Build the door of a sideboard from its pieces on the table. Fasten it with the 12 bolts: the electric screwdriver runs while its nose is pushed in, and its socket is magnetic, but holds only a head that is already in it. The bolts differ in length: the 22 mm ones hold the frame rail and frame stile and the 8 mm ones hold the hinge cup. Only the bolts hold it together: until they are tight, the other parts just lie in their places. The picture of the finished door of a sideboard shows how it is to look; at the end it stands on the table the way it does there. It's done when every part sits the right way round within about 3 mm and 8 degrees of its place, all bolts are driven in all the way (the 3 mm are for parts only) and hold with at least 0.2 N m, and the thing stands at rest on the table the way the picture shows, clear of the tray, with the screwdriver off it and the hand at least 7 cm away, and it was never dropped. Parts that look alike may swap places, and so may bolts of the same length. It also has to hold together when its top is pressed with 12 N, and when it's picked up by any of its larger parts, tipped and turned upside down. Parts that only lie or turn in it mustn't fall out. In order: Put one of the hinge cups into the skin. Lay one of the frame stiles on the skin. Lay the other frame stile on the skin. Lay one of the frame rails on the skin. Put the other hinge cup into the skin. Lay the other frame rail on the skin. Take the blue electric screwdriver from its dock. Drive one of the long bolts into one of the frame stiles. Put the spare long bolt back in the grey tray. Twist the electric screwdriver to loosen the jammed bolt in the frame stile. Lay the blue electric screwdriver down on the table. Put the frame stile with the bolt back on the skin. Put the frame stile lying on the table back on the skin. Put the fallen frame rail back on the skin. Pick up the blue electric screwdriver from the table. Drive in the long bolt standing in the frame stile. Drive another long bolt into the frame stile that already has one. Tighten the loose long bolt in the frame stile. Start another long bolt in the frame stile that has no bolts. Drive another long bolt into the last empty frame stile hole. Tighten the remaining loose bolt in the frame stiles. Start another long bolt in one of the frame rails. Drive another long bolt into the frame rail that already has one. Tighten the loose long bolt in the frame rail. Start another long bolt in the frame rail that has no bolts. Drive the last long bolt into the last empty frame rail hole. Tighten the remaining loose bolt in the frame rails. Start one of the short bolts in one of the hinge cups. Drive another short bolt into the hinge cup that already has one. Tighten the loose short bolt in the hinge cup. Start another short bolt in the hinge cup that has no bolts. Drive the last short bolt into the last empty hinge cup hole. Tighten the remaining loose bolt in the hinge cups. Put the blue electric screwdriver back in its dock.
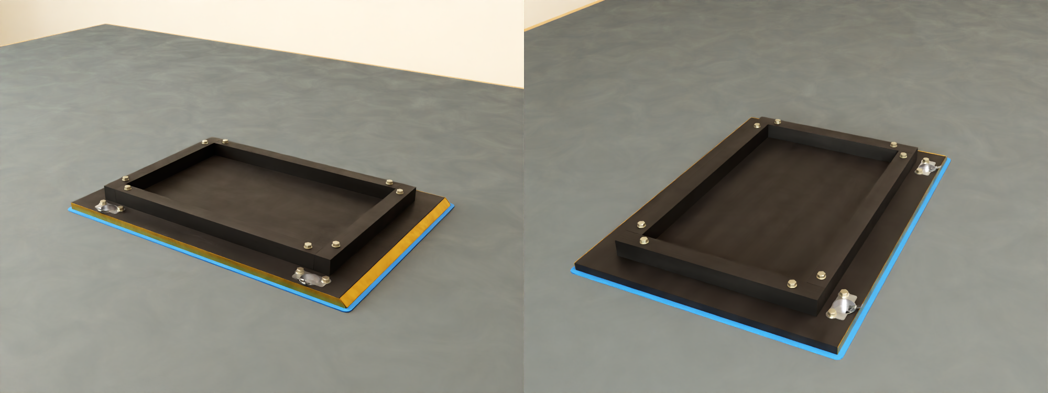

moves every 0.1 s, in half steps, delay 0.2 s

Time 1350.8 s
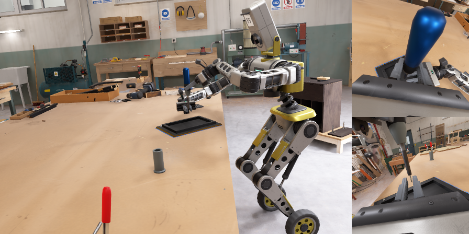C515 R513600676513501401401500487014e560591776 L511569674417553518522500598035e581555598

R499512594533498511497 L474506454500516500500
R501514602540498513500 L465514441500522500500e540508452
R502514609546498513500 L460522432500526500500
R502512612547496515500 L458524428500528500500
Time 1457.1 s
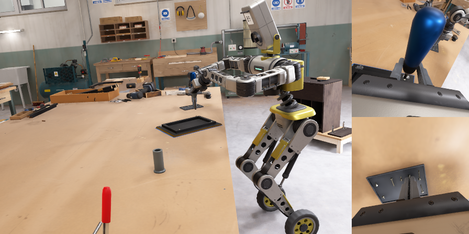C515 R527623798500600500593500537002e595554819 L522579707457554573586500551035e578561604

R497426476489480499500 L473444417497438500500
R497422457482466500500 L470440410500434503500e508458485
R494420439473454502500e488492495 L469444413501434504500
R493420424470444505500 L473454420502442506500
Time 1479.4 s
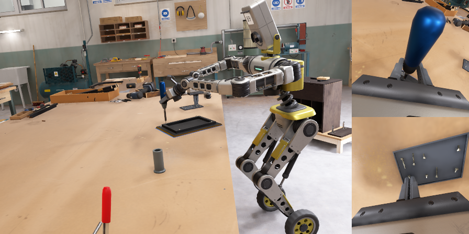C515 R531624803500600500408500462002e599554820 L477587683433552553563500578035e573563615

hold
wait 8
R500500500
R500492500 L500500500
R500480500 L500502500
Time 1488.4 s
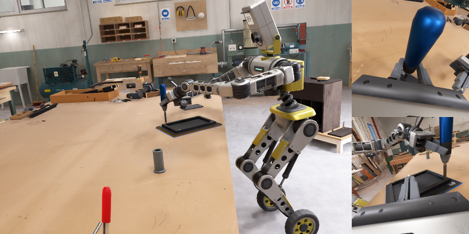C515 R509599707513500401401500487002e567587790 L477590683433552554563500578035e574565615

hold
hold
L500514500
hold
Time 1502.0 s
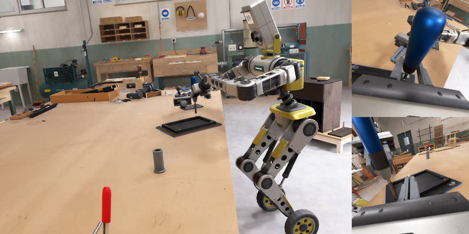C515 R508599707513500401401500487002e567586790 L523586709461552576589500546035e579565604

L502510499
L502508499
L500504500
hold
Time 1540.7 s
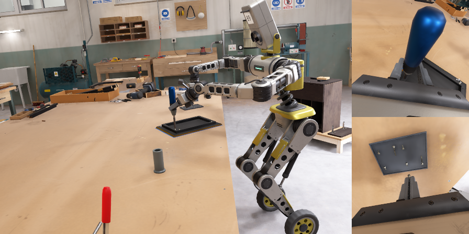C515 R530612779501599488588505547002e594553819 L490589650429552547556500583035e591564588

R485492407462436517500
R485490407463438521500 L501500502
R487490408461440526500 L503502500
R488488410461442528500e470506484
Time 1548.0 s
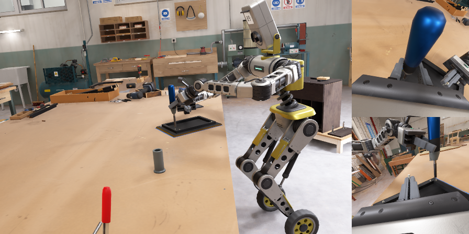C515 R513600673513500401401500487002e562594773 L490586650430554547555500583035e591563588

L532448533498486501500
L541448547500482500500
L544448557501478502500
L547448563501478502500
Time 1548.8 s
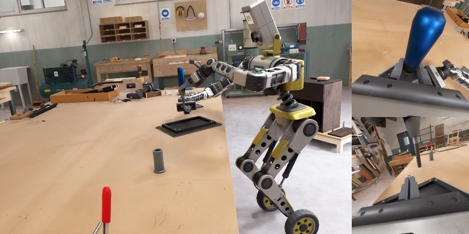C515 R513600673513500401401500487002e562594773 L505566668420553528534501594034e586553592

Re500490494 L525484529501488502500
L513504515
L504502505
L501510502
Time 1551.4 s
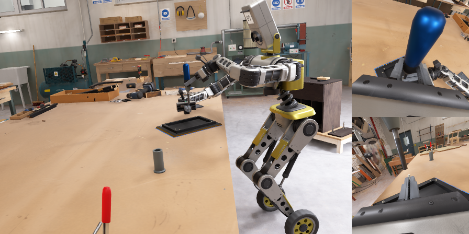C515 R513600673513500401401500487002e562593773 L511564675417552519523500597035e581548599

R500498500 L499514496
L500510500
L500508500
L500506500
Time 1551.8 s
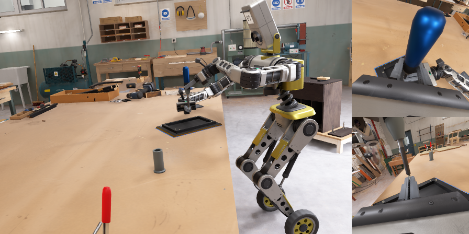C515 R513600673513500401401500487002e562593773 L510568674417552519523500597035e582550598

L502506499
L502508499
L500508500
L500510500
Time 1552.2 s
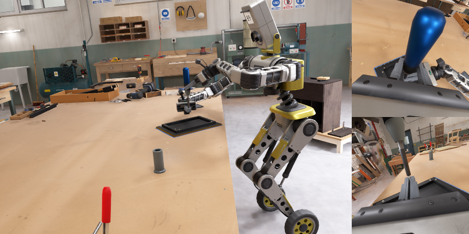C515 R513600673512501401401501488002e562593773 L510569674417552519523500597035e582551597

L500512500499500498500
R502494499497498500507
L499510498
hold
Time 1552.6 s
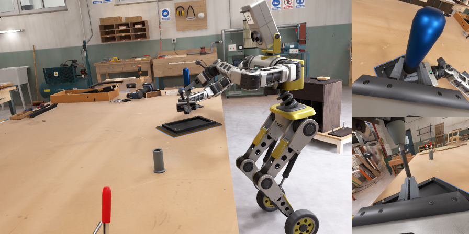C515 R513601673512501401401501488003e562593773 L510570674417552519523500597035e582552597

hold
hold
L501504502
L501502502
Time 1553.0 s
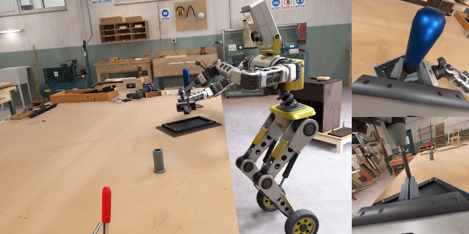C515 R513600673513501401401501487002e562593773 L510570674417553519523500597035e582552597

L501500502
R500496500498500501507 L500498500500500500500
L500498500
R501498502500500500490 L500500500500500500500
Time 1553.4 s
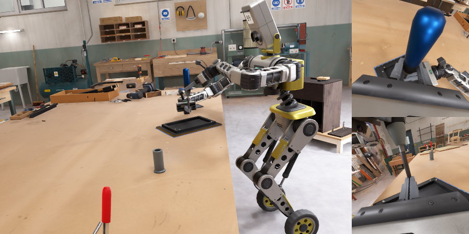C515 R513600673513500401401501487001e562593773 L510570674417552519523500597035e582552597

hold
hold
hold
R500498500
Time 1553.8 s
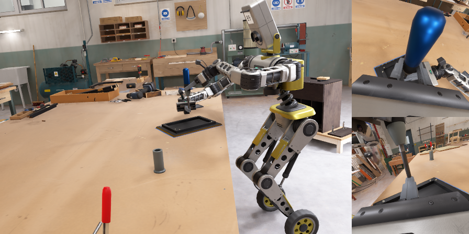C515 R513600673513501401401500487000e562593773 L510570674417552519523500597035e582552597

hold
hold
hold
hold
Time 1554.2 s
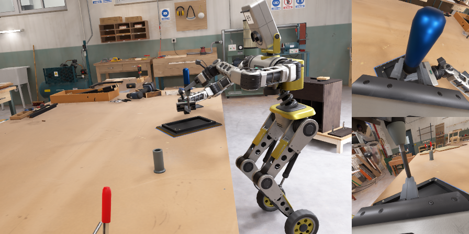C515 R513600673513501401401500487000e562593773 L510570674417552519523500597035e582552597

hold
hold
hold
L500500500
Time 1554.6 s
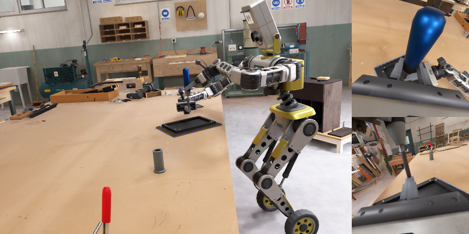C515 R513600673513501401401500487000e562593773 L510570674417552519523500597035e582552597

hold
hold
hold
R502498499497500500514
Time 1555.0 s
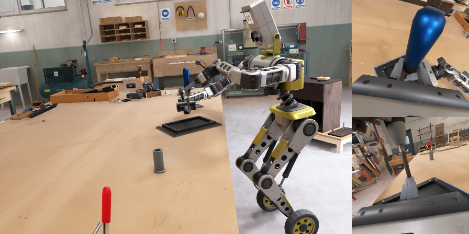C515 R513600673513501401401500487000e562593773 L510570674417552519523500597035e582552597

hold
hold
hold
hold
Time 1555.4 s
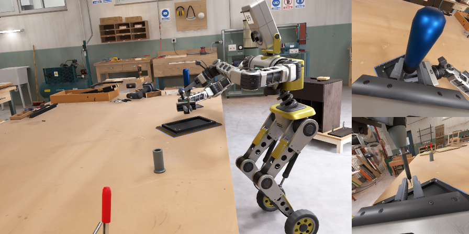C515 R513600673513500401401500487014e562593773 L510570674417553519523500597035e582552597

L501492502
hold
hold
L500496500
hold
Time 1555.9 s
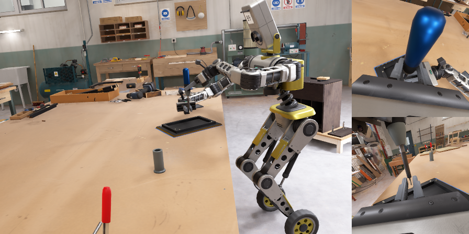C515 R513600673513500401401500487014e562593773 L510570674417553519523500597035e582552598

hold
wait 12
R500500503
R498500510 L502494499
R498500523503500500500 L500492500
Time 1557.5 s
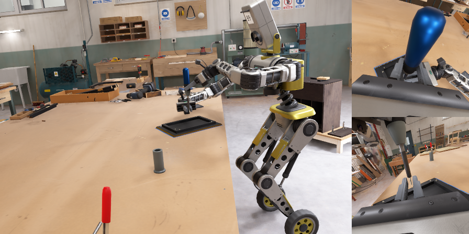C515 R513600673513500401401500487014e562593773 L510569674417553519523500597035e581552598

R500502543507498502500 L494490500500502500500
R501506562513496502497 L482492500500506500500
R507508581522496504500 L460500500500512500500
R515512593531494505497 L441508499500516500500
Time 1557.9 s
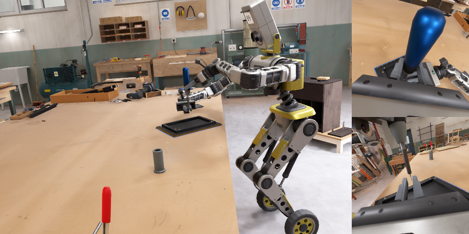C515 R513600678513502401401500487014e563592776 L510569674417553519523500597035e581551598

R520514602538492507500 L422514499501522502500
R521514604541492507503 L412518499501526502500
R521512606543490507500 L409522499501528502500
R522512608543490507500 L412524499501528502500
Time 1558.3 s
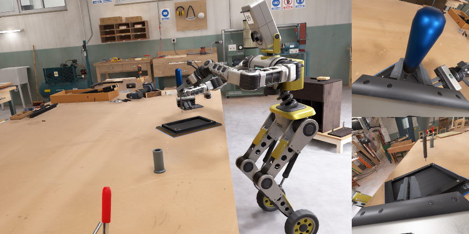C515 R515603697516523404401499483006e566583790 L498570674420553529534500594035e581553599

R522514608543490507500 L419528498501526502500
R522514608542490506500 L433530499501520504500
R524512607542490506500 L455532500501514504500
R525510608543490507500 L473528499501508502500
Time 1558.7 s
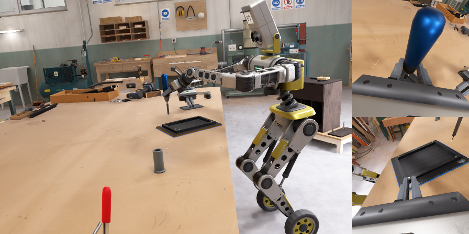C515 R520606720520553417403500477008e571572802 L479576674428553545552499585035e576555607

R523508609543490507500 L487520501500504500500
R522508611542490506500 L496512501
R523510609542490506500
R525510608542488506500
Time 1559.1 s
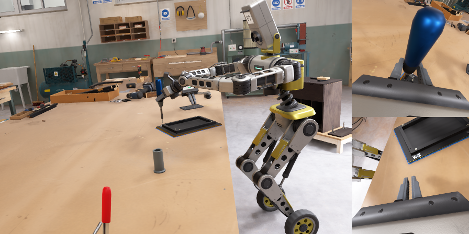C515 R524608743521577439404503471008e577564809 L472582674431552550558500581035e574560613

R522510608542488506500
R519508608544490505500
R519504611544490505500
R519504608542490506500
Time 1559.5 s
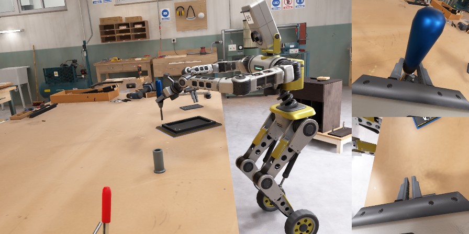C515 R529610767521592467407509466008e584559814 L472583674431552550558500581035e574560613

R519510598536490505500
R516518579530492504500
R510526552520496501500
R505530527511498501500
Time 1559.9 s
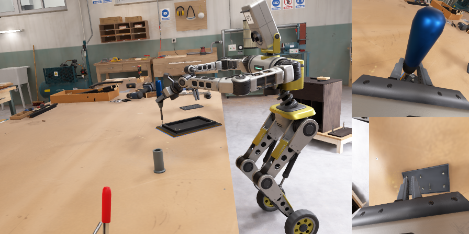C515 R533611789518598497409516463008e590556817 L472583674431552550558500581035e574560613

R502526511
R500516503
hold
R502502499
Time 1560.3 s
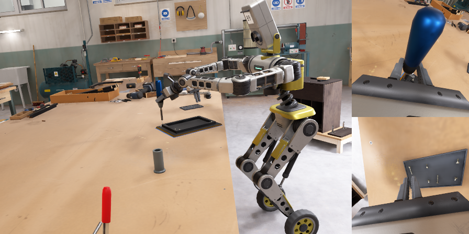C515 R534617797517598507409519463008e592556818 L472583674431552550558500581035e574560613

hold
hold
hold
hold
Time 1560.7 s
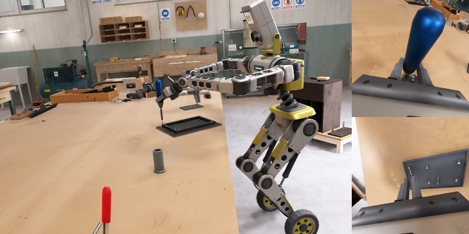C515 R534618797517598507409519463008e592556818 L472583674431552550558500581035e574560613

hold
hold
hold
hold
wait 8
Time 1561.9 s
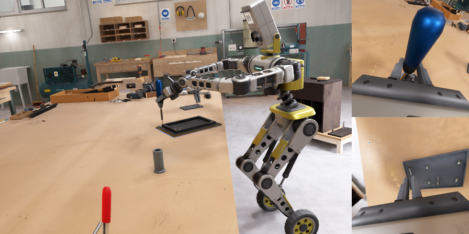C515 R534618797517598507409519463008e592556818 L472583674431552550558500581035e574560613

hold
hold
hold
hold
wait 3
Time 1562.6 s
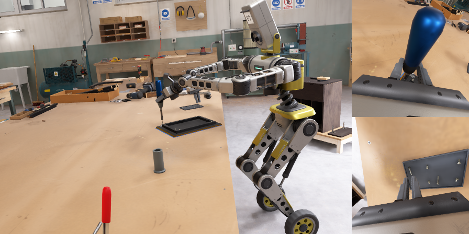C515 R534618797517598507409519463008e592556818 L472583674431552550558500581035e574560613

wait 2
R500500500
R500504497 L503498503
R503510492 L505500509
R506514489 L509502513
R508516488 L512504516
R505516490 L510506515
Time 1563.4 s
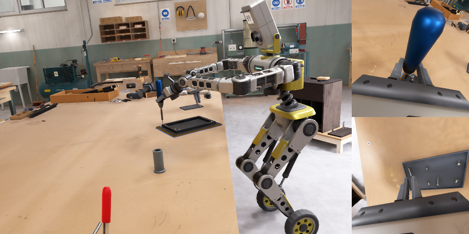C515 R535619796517598507409519463008e592556818 L472583675431552550558500581035e574560613

R502514496 L508504512
R502510499 L504504505
R500508500 L501504502
L500506500
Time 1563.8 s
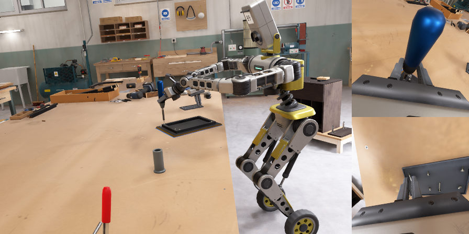C515 R535622794517598507409519462008e592557818 L474584678431552550558500581035e574560613

R497504500 L500506500
R496502498 L502504499
R496500498 L502504499
R495500497
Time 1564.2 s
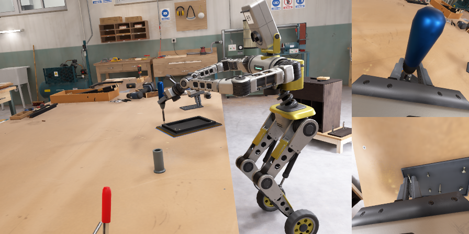C515 R535623794517598507409519463008e591557818 L474586678431552550558500581035e574561613

R495500497 L500502500
R495500497
R496500498500500503500
R500502500497500508500
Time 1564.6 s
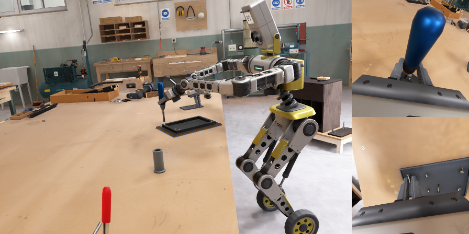C515 R535623794517598507409519463008e590558817 L474587678431552550558500581035e574562613

R503504500493500514500
R504504502492500518500
R504504502493500519500
R504504502495500515500
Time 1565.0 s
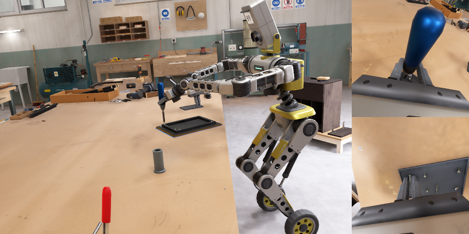C515 R534624793512599505408513462008e593556818 L474587678431552550558500581035e574562613

R501504502497500508500
hold
R501504502500500500500
hold
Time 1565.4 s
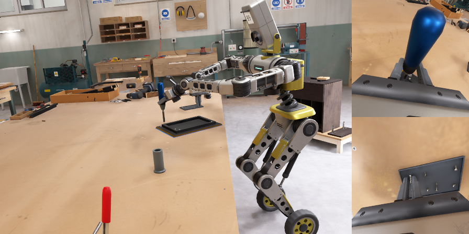C515 R534624793500600500408500462008e599553820 L474587678431552550558500581035e574562613

R501504502500500500497
hold
R500504500500500500497
hold
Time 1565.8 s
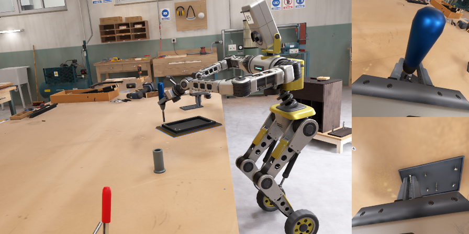C515 R534624793500600500408500462002e599553820 L474587678431552550558500581035e574562613

hold
R500504500500500500507
hold
hold
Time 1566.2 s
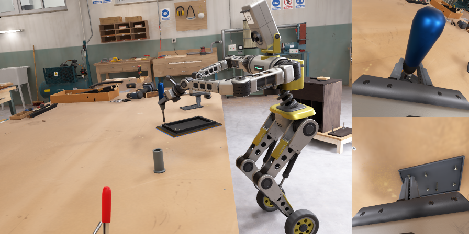C515 R534624793500600500408500462002e599553820 L474587678431552550558500581035e574562613

R500504500502500499507
hold
R500504500500500500500
hold
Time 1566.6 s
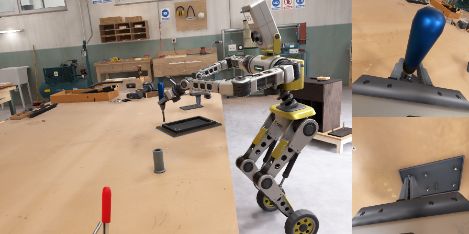C515 R534624793500600500408500462002e599553820 L474587678431552550558500581035e574562613

hold
hold
hold
hold
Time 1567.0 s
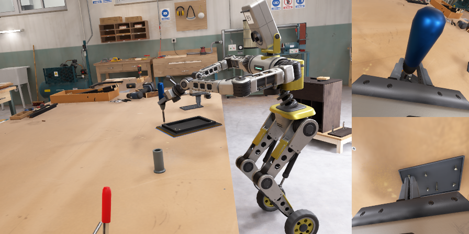C515 R534624793500600500408500462002e599553820 L474587678431552550558500581035e574562613

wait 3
R500500500
R501494502 L500500500
R501484502 L500502500
R500466500 L501504502
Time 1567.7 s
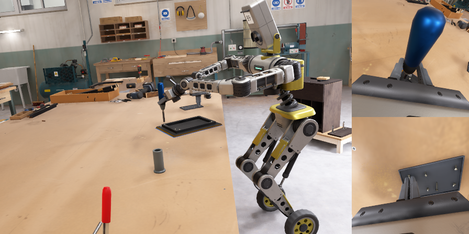C515 R534624793500600500408500462002e599553820 L474587678431552550558500581035e574562613

R500458500 L501504502
R500458500 L503504500
R500464500 L503504500
R500474500 L500504500
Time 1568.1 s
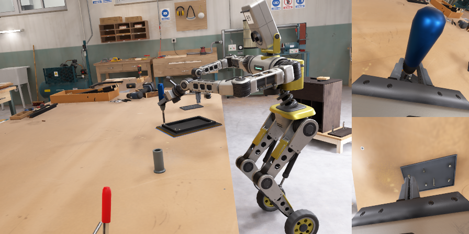C515 R534617793500600500408500462002e600551821 L474588678431552550558500581035e574562613

R500484500
hold
hold
hold
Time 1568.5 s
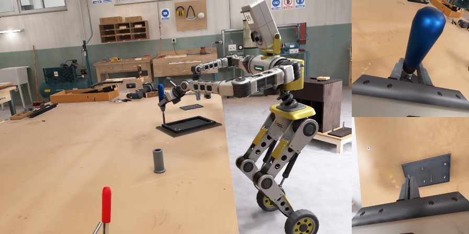C515 R534612793500600500408500462002e601551821 L474589678431552550558500581035e574563613

hold
hold
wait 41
R498500491497500500500
R496498477493502498500
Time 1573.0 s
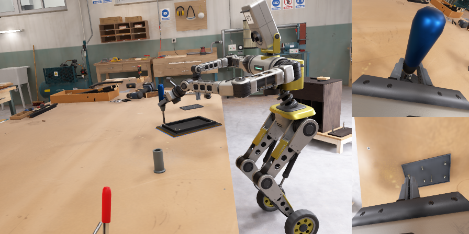C515 R534612793500600500408500462002e601551821 L474589678431552550558500581035e574563613

R492496454485502497500
R487494427473504497500 L502500499
R484494405465506496500
R482494394461506494500 L500500500
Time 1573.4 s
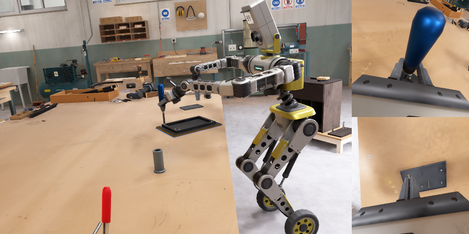C515 R533612786502600492407499463002e599552820 L474589678431552550558500581035e574563613

R482492388459506493500e461516486 L500500500
R481492387458508491500
R478492386459508493500
R478494386459506493500 L500500500
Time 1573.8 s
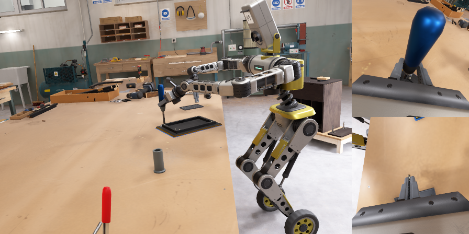C515 R529610764505593464405493469002e591556818 L474590678431552550558500581035e574563613

R480492385458506491500e459522477
R481490387458506491500 L500502500
R479488391458506491500 L500504500
R479488391458506491500
